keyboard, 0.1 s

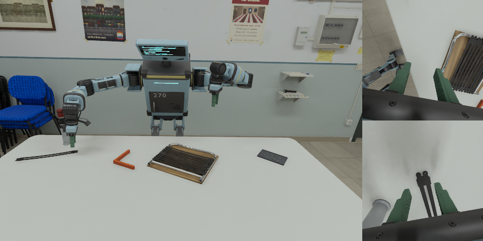R -610 594 1060, -11 99 -3, 32 0 -95, 44. L 211 379 1195, 0 100 0, -43 0 -90, 44. Base. Camera 654, 1 38 92, 100 -2 0

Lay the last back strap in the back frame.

R> a3 f5 s1
